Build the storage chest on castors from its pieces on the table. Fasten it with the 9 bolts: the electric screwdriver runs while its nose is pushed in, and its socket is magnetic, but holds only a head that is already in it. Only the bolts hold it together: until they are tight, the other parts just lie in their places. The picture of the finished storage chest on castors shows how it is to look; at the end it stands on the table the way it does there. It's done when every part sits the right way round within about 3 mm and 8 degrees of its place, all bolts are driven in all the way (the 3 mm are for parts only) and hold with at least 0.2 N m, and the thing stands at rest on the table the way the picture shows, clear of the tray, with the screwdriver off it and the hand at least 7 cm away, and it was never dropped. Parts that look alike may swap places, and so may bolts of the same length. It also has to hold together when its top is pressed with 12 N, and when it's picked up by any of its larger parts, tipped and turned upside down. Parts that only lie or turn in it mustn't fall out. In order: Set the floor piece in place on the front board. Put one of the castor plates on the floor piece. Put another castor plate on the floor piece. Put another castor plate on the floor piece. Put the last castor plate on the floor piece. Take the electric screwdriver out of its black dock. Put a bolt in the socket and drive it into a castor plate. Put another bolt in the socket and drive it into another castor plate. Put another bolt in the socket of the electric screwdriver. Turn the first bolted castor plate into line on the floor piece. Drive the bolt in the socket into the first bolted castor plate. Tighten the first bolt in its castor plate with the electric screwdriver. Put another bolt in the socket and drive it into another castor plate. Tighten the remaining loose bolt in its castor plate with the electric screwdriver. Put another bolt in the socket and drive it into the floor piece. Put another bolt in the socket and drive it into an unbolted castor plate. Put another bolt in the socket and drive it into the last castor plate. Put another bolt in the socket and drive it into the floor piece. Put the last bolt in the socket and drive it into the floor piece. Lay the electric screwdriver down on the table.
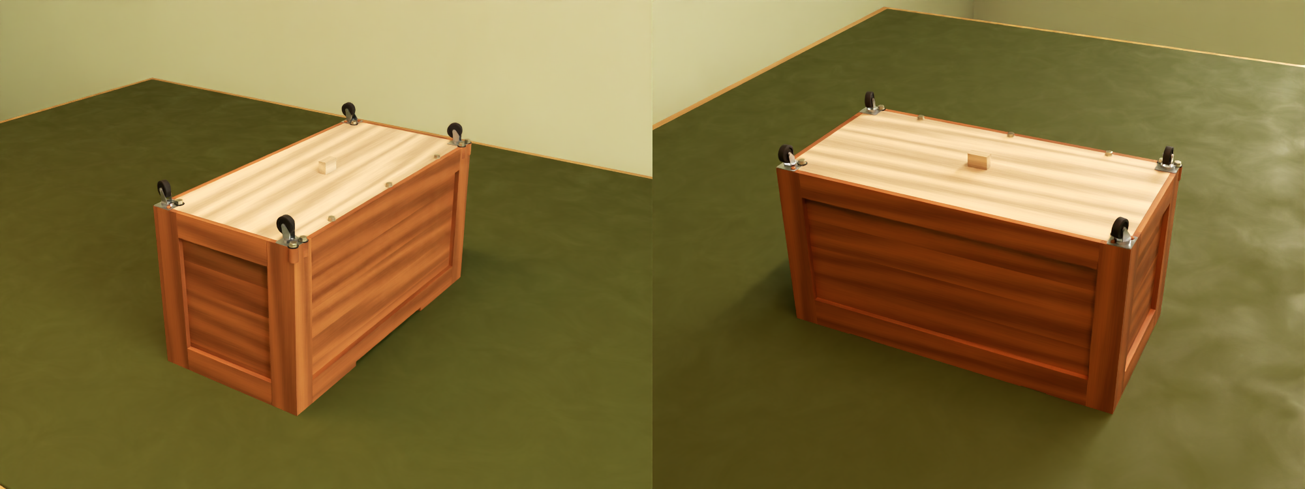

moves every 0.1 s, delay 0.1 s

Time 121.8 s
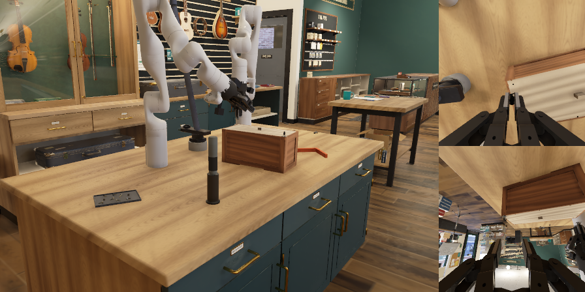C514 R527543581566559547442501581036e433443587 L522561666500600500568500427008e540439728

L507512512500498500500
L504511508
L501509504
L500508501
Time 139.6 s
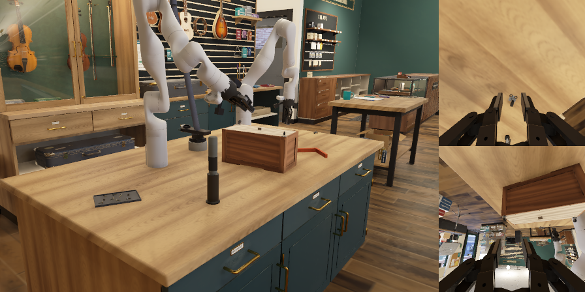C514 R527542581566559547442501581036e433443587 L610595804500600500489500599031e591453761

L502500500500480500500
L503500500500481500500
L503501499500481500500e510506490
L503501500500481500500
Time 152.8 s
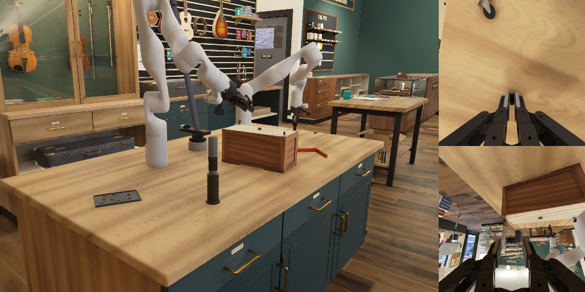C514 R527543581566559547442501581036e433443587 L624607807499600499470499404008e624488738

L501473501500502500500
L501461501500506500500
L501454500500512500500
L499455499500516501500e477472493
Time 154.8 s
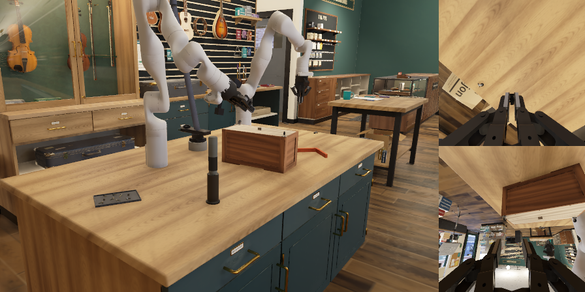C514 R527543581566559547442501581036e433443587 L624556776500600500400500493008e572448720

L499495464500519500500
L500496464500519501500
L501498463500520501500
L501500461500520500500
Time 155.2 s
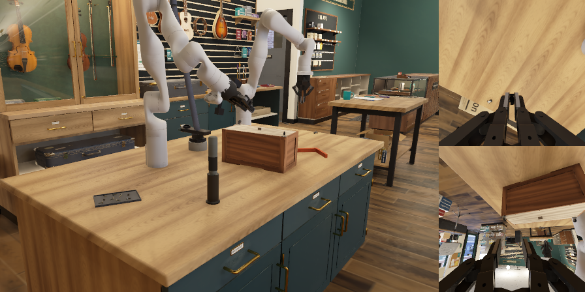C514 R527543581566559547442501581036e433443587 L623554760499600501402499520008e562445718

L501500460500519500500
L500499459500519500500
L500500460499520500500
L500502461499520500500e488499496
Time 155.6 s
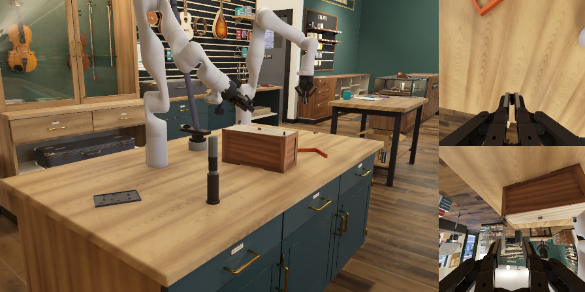C514 R527543581566559547442501581036e433443587 L623554743500600501412499548008e554444717

L500502461500520500500
L500501460500519499500
L499500462500519499500
L497499464499519500500
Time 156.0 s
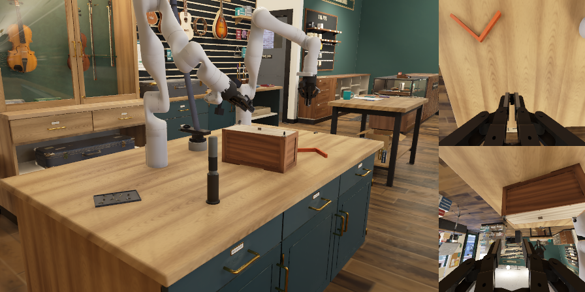C514 R527543581566559547442501581036e433443587 L623555726500600501429500571008e550444715

L495499464499520500500
L494499464500520500500
L492500464500519500500
L490500464500519500500e491501495
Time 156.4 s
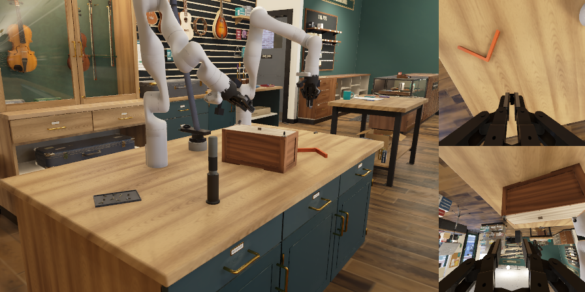C514 R527543581566559547442501581036e433443587 L620554711501600501452500588008e547443714

L487500465500520500500
L485500467500520500500
L485500468500519500500
L485500468500519500500
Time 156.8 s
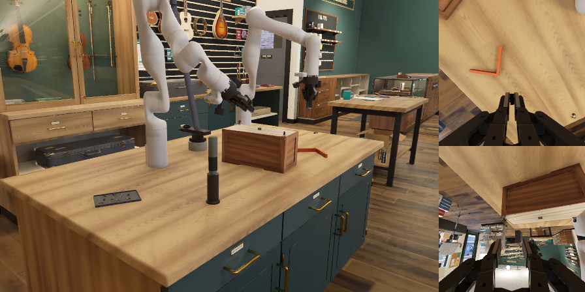C514 R527543581566559547442501581036e433443587 L614554697501600501479499598008e543443714

L484501468500520500500
L482502469499520500500
L481502471499519500500
L480501472500519500500
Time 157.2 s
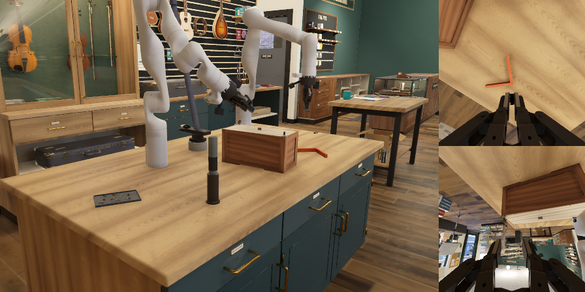C514 R527543581566559547442501581036e433443587 L607555684501600501508499600008e540443713

L478500473500520500500e490500498
L476499474500520499500
L475500475500519500500
L474500476500519500500
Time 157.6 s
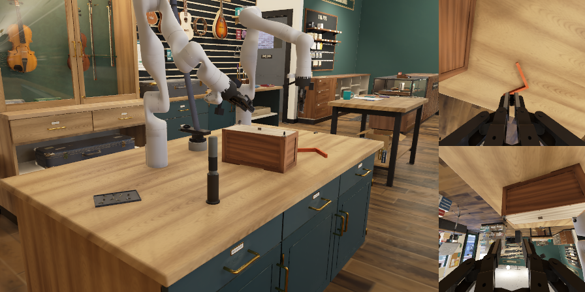C514 R527543581566559547442501581036e433443587 L597555673502600500536499593008e536443713

L472500477500519500500
L471500478500519500500
L469499478500520500500
L467499478500520500500
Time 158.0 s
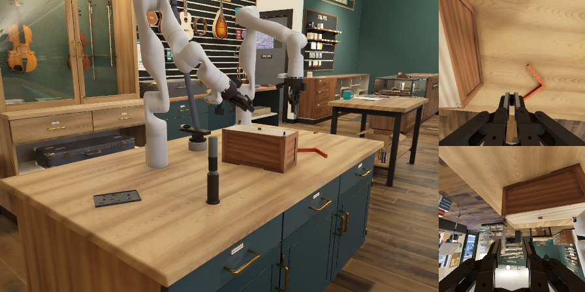C514 R527543581566559547442501581036e433443587 L585555664502600500560499580008e533443715

L466499479500519500500
L466500480500519500500
L465501480500520500500
L465501481500520500500e489501497
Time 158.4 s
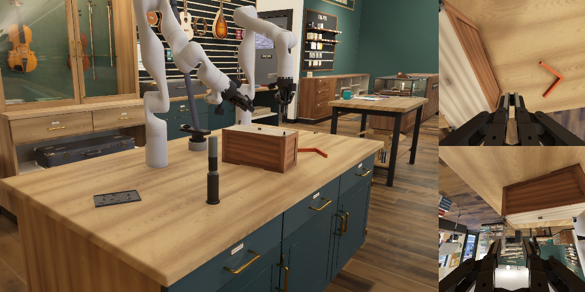C514 R527543581566559547442501581036e433443587 L571555655502600500581498559008e530442715

L465501483500519500500
L464501484500519500500
L463500485500520500500
L463499485500520500500
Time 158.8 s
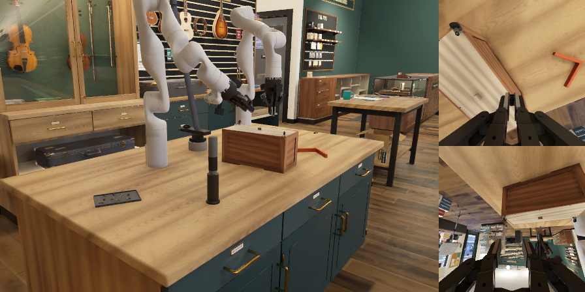C514 R527543581566559547442501581036e433443587 L555555649502600500594498534008e526443714

L464499486500519500500
L464501486500519500500
L464502487500520500500
L464502489500520500500
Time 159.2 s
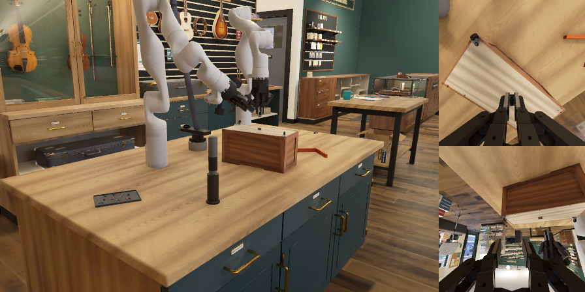C514 R527543581566559547442501581036e433443587 L540555643502600499600498506008e523444713

L463502492500519500500
L462503496500519500500
L462503499501519500500
L462503500500520500500e488502500
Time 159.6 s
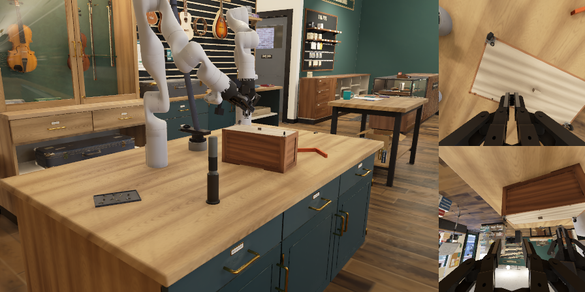C514 R527543581566559547442501581036e433443587 L525556641502600499597497477008e520445712

L461504502500519500500
L462506503500518500500
L469510502500515500500
L478513501500511500500
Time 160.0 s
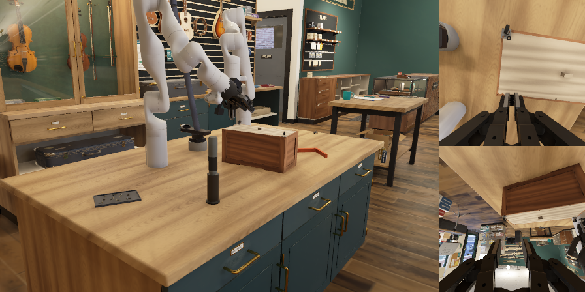C514 R527543581566559547442501581036e433443587 L509558642503600499587497452008e515445712

L489514501
L496511500500502501500
L500506500
hold
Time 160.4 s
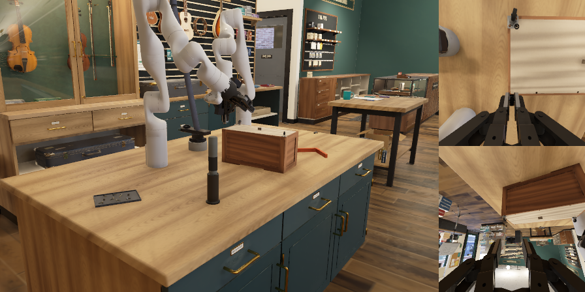C514 R527543581566559547442501581036e433443587 L505563642502600499584498445008e514447710

hold
hold
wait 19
L500501500
L501505499
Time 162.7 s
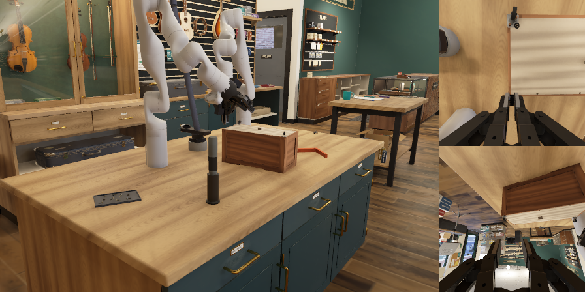C514 R527543581566559547442501581036e433443587 L505563642502600499584498445008e514446710

L501508498501501500500
L501510498
L500508499
L501507500
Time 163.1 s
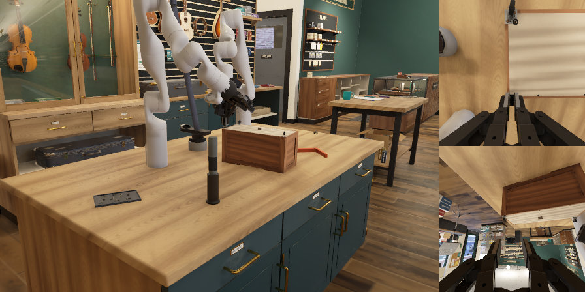C514 R527543581566559547442501581036e433443587 L505567641502600500583498444008e513448708

hold
L500501500
hold
hold
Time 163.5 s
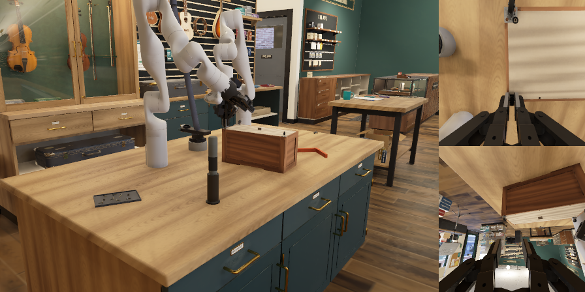C514 R527543581566559547442501581036e433443587 L505568641502600500583498444008e513448707

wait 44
L500500500500500500514
L500500500500500500512
hold
hold
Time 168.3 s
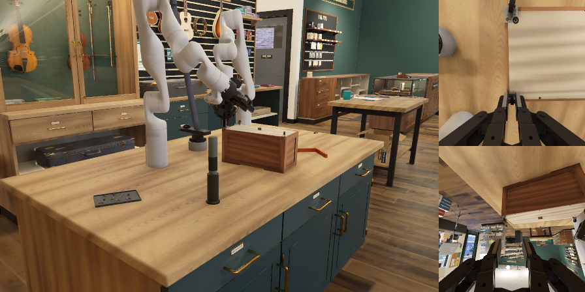C514 R527543581566559547442501581036e433443587 L505568641502600500583498444019e513448707

hold
hold
L500499500
L501494501
L503486501500500500505
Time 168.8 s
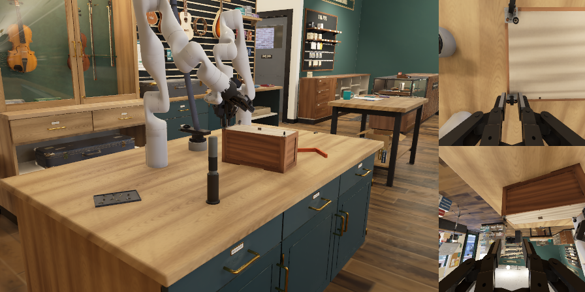C514 R527543581566559547442501581036e433443587 L505567642502600500583498444020e514448708

L511478499500498500500
L521475498500496500500
L536479496500493500500
L546487496500491500500
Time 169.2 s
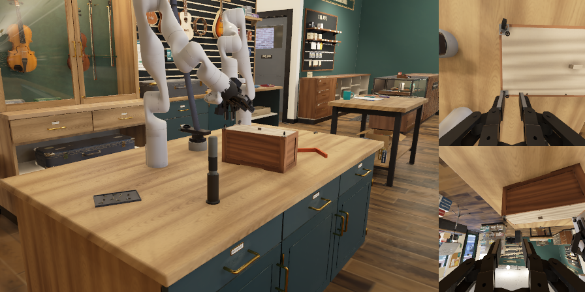C514 R527542581566559547442501581036e433443587 L514558641502600499586498449025e518445711

L554494499500489500500
L554495501500489500500e513498499
L553497505500489500500
L551497509500489500503
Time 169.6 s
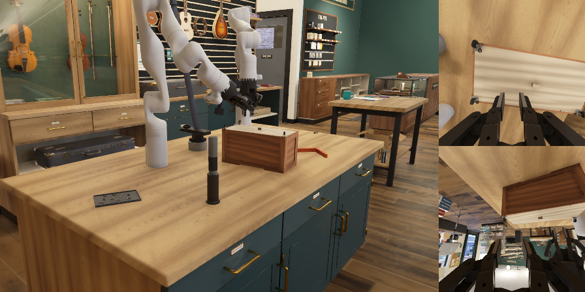C514 R527543581566559547442501581036e433443587 L536555641502600499593498463025e524444711

L551498513500489500500
L551500515500489500500
L553501518500489500500
L553500520500489500500
